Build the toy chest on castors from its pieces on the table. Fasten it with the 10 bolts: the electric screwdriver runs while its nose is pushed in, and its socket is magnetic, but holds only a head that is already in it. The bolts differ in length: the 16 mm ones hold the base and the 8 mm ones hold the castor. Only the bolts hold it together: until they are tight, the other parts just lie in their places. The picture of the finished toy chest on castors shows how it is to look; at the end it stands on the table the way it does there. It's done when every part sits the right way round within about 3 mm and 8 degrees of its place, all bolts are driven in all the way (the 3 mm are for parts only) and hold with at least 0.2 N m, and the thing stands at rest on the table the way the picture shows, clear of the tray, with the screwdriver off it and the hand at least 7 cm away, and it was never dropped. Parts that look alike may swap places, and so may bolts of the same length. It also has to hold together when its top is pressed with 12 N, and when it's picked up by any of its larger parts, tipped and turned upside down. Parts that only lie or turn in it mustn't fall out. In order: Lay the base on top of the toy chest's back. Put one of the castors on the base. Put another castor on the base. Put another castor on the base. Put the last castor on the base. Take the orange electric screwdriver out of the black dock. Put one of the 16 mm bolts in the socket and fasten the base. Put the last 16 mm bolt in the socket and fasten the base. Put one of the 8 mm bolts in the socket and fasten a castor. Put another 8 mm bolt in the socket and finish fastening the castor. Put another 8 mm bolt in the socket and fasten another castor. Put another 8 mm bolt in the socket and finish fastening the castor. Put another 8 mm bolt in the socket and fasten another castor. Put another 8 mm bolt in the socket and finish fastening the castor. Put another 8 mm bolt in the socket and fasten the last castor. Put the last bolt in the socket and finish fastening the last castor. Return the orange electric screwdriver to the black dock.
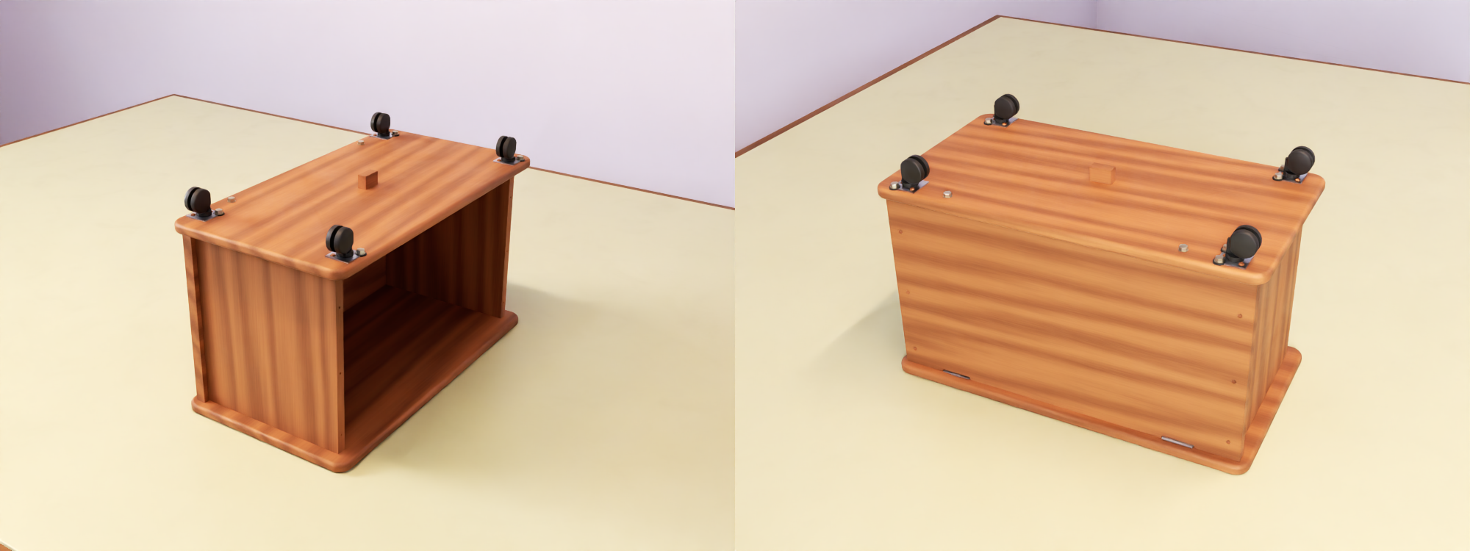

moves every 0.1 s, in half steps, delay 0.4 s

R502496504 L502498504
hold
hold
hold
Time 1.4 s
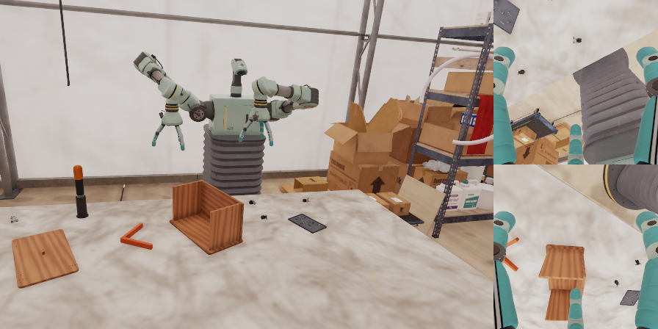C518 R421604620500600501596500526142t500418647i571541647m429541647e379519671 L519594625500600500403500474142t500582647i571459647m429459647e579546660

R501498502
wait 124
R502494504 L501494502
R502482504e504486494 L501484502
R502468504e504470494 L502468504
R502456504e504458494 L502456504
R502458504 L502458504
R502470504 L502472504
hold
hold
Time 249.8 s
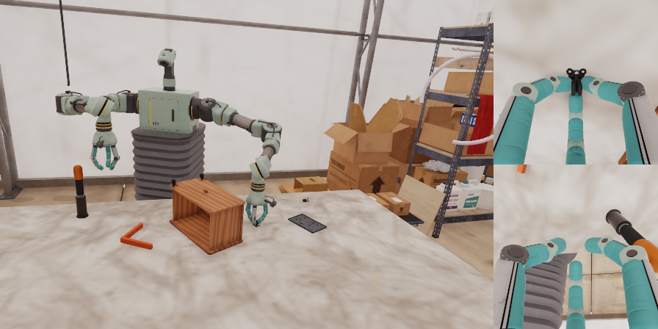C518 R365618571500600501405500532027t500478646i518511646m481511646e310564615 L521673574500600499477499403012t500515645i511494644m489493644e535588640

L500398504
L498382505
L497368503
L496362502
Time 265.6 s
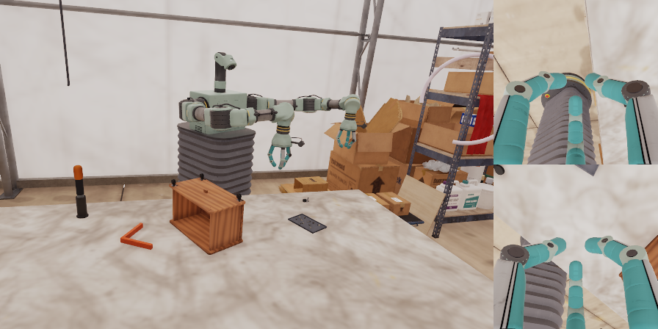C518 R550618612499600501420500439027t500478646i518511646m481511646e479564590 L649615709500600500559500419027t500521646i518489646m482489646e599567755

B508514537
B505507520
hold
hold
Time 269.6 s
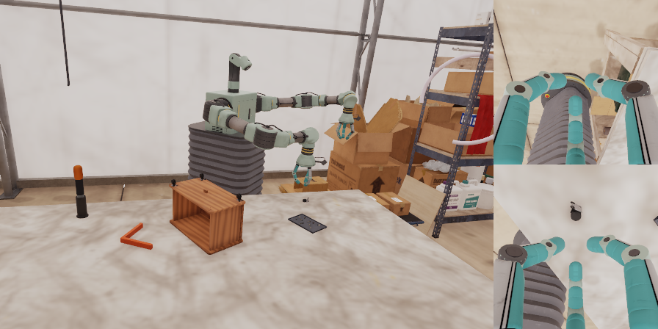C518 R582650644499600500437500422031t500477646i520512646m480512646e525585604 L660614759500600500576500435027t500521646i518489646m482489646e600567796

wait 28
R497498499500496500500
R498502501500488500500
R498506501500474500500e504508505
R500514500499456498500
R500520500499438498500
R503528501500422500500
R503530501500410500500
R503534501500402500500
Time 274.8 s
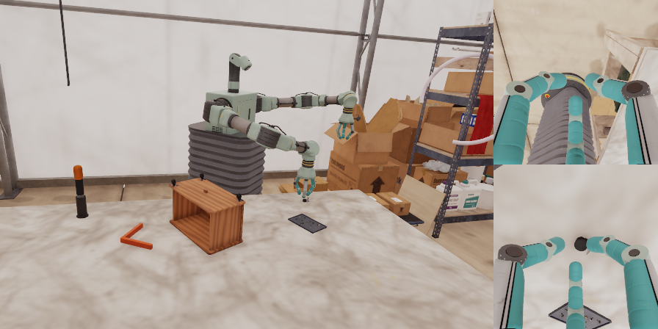C518 R585667645499600500579501439031t500477646i520512646m479512646e529586608 L660614759500600500576500435027t500521646i518489646m482489646e600567796

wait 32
R497504499
R496510500501498497500
R496520500
R496528500
R496530500
R496530500
R497522499
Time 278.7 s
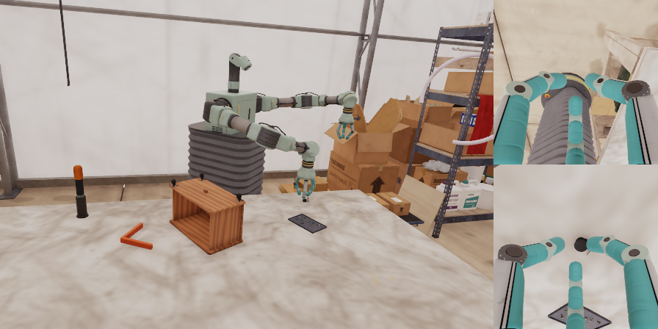C518 R585668645499600500580501439031t500477646i520512646m479512646e529586608 L660614759500600500576500435027t500521646i518489646m482489646e600567796

R497516499
hold
hold
hold
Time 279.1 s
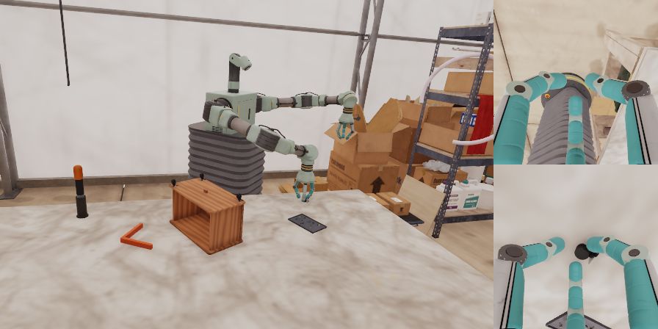C518 R584672645500600501580500440031t500477646i520512646m479512646e528589608 L660614759500600500576500435027t500521646i518489646m482489646e600567796

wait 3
Rm500501501e509484507
Rm500501500
Rt500503499i496497498m504498498
Rt500504499i495497498m505497498
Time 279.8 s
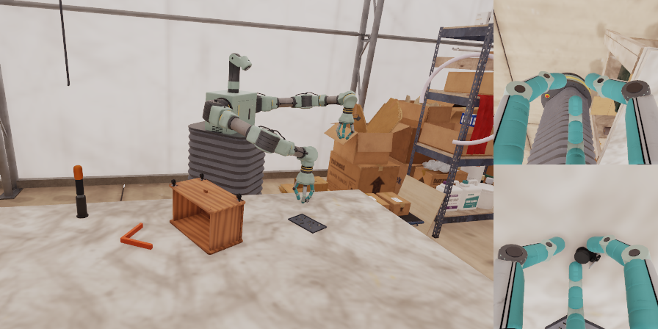C518 R584674645500600500580500440031t500477646i520512646m480512646e528591609 L660614759500600500576499435027t500521646i518489646m482489646e600567796

hold
hold
Ri497499499m503499499
Rt500501500
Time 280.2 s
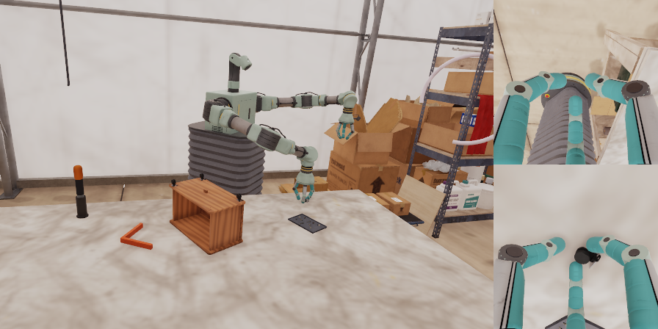C518 R584674645500600500580500440028t500478646i519511645m481511645e529589609 L660614759500600500576500435027t500521646i518489646m482489646e600567796

hold
hold
hold
hold
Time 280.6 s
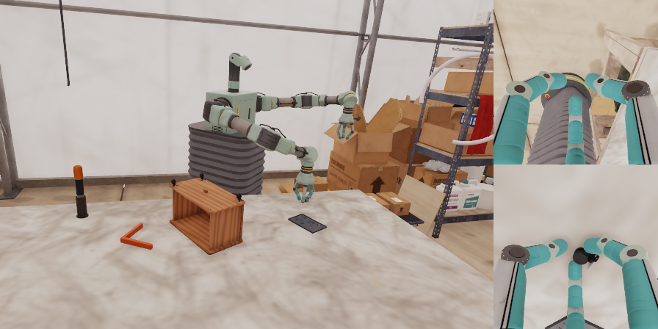C518 R584674645500600500580500440023t500480645i518509645m483509645e529588609 L660614759500600500576500435027t500521646i518489646m482489646e600567796

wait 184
R497492499
R497486499
R496474500504504498500
R496466502510510498500
R493466503524526494500
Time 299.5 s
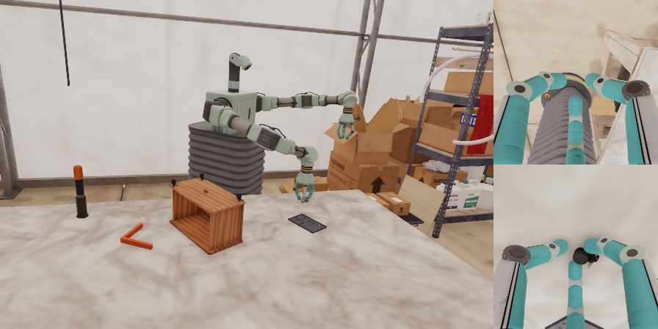C518 R584674645500600500580500440023t500481645i518509645m483509645e529588609 L660614759500600500576500435027t500521646i518489646m482489646e600567796

R493472505536540492500
R490480508551556492500
R490486508560564494500
R491490510568570497500
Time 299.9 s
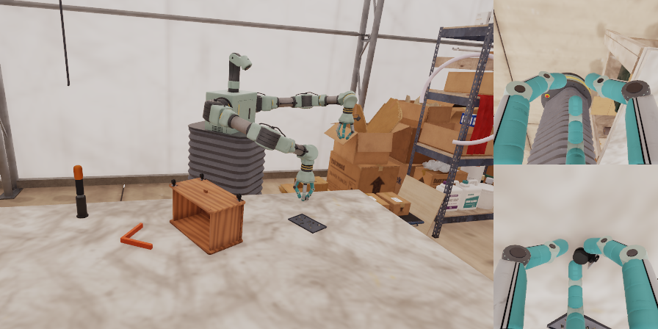C518 R584671645501600503578501438023t500481645i518509645m483509645e529587608 L660614759500600500576500435027t500521646i518489646m482489646e600567796

R491492510572570502500
R490494508577568507500
R490494508579564513500
R491494510582560520500
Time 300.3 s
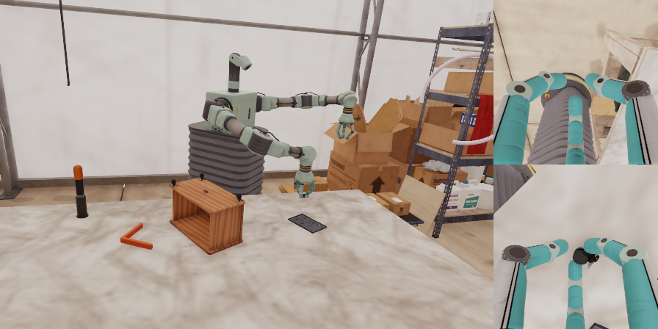C518 R584668647508596526559517421023t500481645i518509645m483509645e520592601 L660614759500600500576499435027t500521646i518489646m482489646e600567796

R491494510582556524500
R492496512583552528500
R491498510580546530500
R492504508570536527500
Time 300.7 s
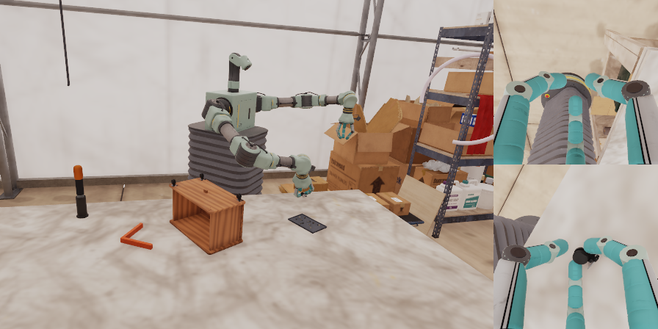C518 R583667650519580557528551419023t500481645i518509645m483509645e507604596 L660614759500600500576499435027t500521646i518489646m482489646e600567796

R492510508555524523500
R495512504534514514500
R495512504518508508500
hold
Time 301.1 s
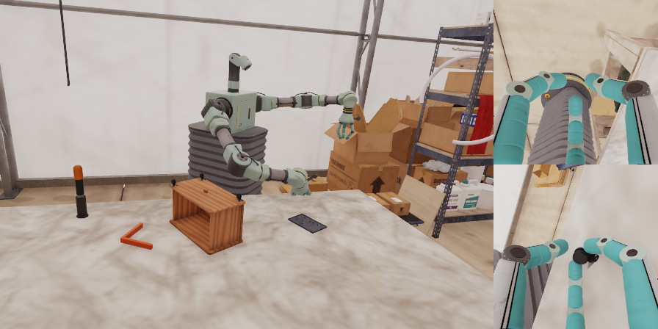C518 R582666652527555579499582443023t500481645i518509645m483509645e499616597 L660614759500600500576499435027t500521646i518489646m482489646e600567796

R496504502
hold
hold
hold
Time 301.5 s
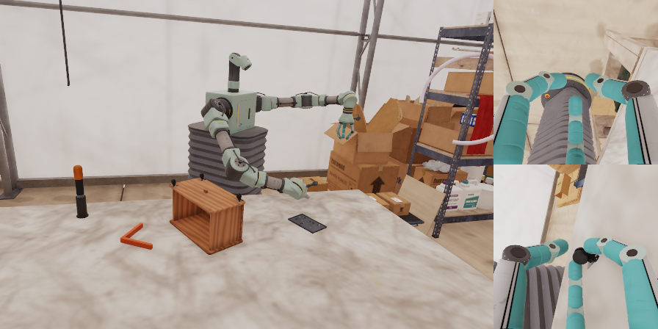C518 R582667653530541586487591461023t500481645i518509645m483509645e497622601 L660614759500600500576500435027t500521646i518489646m482489646e600567796

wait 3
R498502501
R498506501503498501500
R498510501
R497510499
R497508497
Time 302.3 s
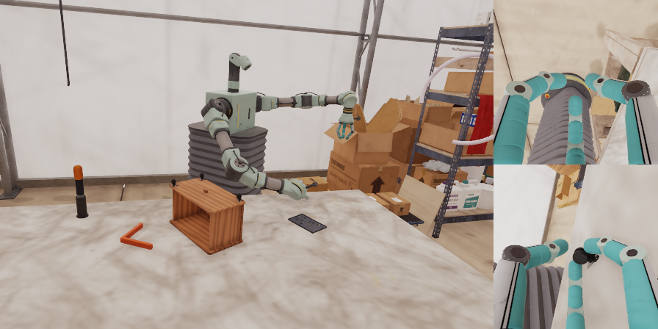C518 R582668653530541586487591461023t500481645i518509645m483509645e496623601 L660614759500600500576500435027t500521646i518489646m482489646e600567796

R496506495
R495502493
R494500492
R494500492
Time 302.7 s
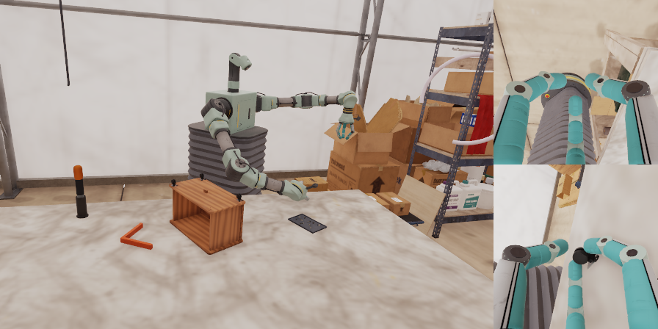C518 R582669653529540587487592462023t500481645i518509645m483509645e497624602 L660614759500600500576500435027t500521646i518489646m482489646e600567796

R494500492
R494500492
R494502492
R494502492
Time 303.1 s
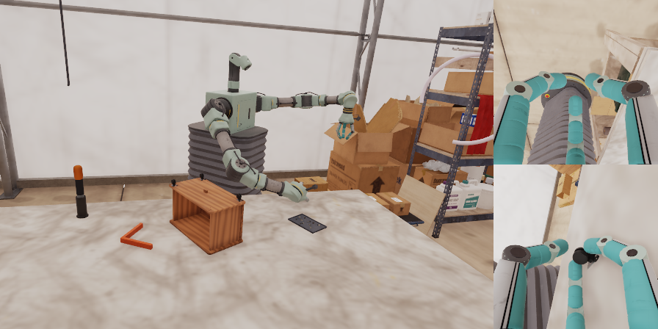C518 R582670653529540587487592462023t500481645i518509645m483509645e497624602 L660614759500600500576500435027t500521646i518489646m482489646e600567796

hold
hold
hold
hold
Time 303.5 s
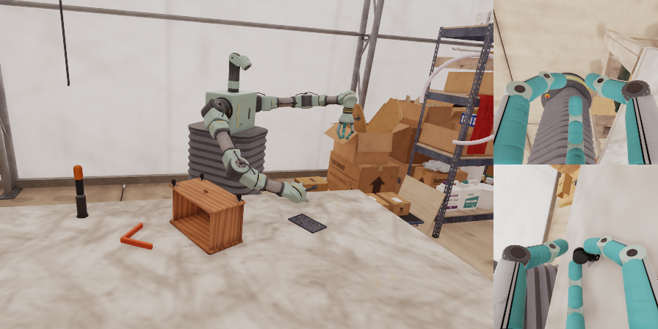C518 R581671651529540587487592462023t500481645i518509645m483509645e497624602 L660614759500600500576500435027t500521646i518489646m482489646e600567796

hold
hold
hold
hold
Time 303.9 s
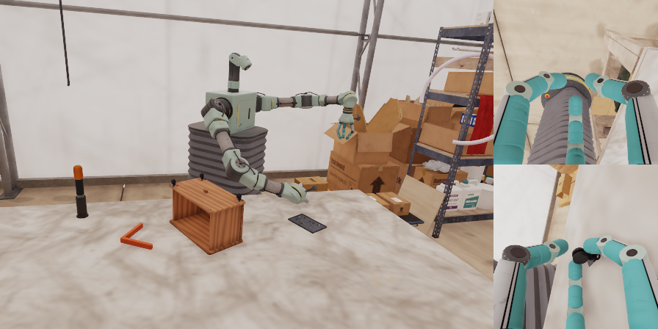C518 R581671651529540587487592462023t500481645i518509645m483509645e497624602 L660614759500600500576500435027t500521646i518489646m482489646e600567796

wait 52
Rt500498500i499501500m501500500
Rt500492501i505504501m495504501
R496496500t500491502i507505502m493505502
R495496498t500493501i507505501m493505501
Ri504503501
Rm498501500
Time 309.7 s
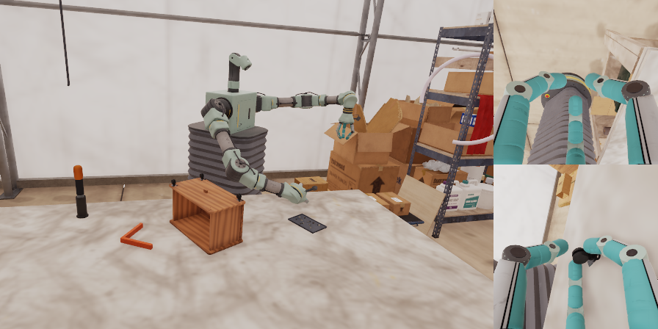C518 R581671651529540587487592462023t500481645i518509645m483509645e497624602 L660614759500600500576500435027t500521646i518489646m482489646e600567796

hold
R497496497t500497500i503502500m498501500
R495490493
R493482488i503502500e496498495
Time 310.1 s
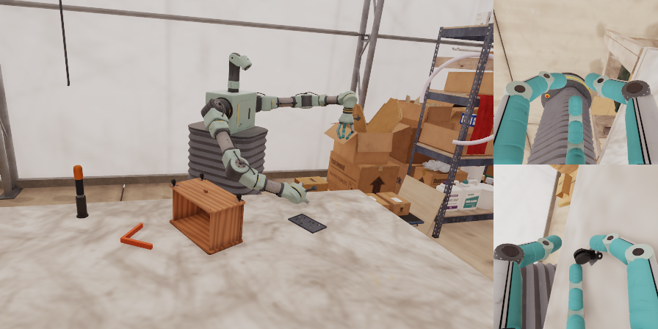C518 R581671650529540587487592462040t500472647i524514646m476514646e497624602 L660614759500600500576500435027t500521646i518489646m482489646e600567796

R491470484
R490458482498500501500i500501500
R493446488497502503500i499500500
R495444493489504511500t500501500i498499500m501499500
R496452502477508523500t500504499i494496498m505497498
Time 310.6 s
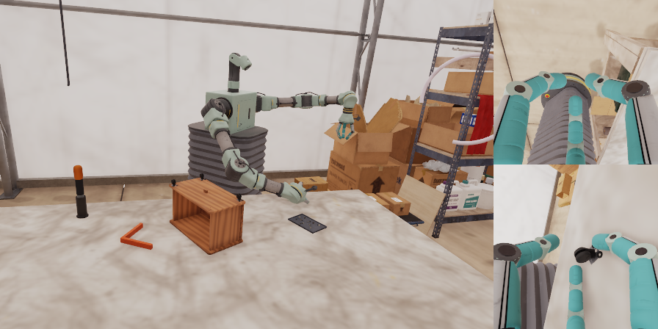C518 R581670650529540587487592462045t500469646i527515647m474515646e496623601 L660614759500600500576500435027t500521646i518489646m482489646e600567796

R499464507463514537500
R501478513449520549500t500504499m505497499
R501488517439528556500
R501494519433534558500t500503500i498499500m502499500
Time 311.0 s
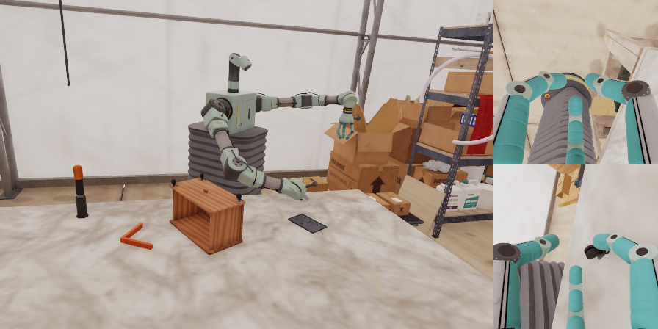C518 R580664647529542586485591461046t500469646i527516647m474515646e494621598 L660614759500600500576500435027t500521646i518489646m482489646e600567796

R501498519430538555500m502499500
R503500518428542552500t500502500i498499500m502499500
R504500516426544546500t500502500i498499500m502499500
R504500514426546542500t500502500i498499500m502499500
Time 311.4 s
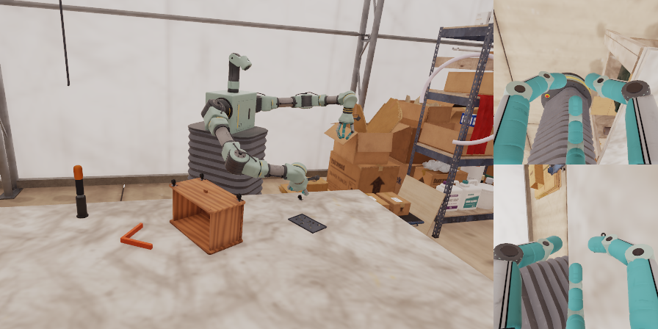C518 R580661649524566572463574444035t500474645i522512645m479512645e497610593 L660614759500600500576500435027t500521646i518489646m482489646e600567796

R503500512430544534500t500502500i498499500m502499500
R502498510444536526500t500502500i498499500m502499500
R501498508457526516500t500502500i498499500m502499500
Rt500502500i498499500m502499500
